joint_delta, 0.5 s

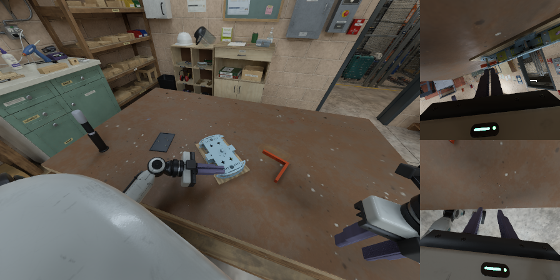R joints 105 51 -108 120 -85 80 62, 386 -205 143, 0 0 -100, 9 -100 0, 44. L joints -15 16 14 109 82 -59 98, 459 196 56, 65 -69 -31, 76 62 21, 6. Torso joints 342. Base. Head 33 43. Camera 139 45 557, 61 40 -68, 54 -84 0

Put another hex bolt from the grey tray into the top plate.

L505504502493503496500494 B500500500
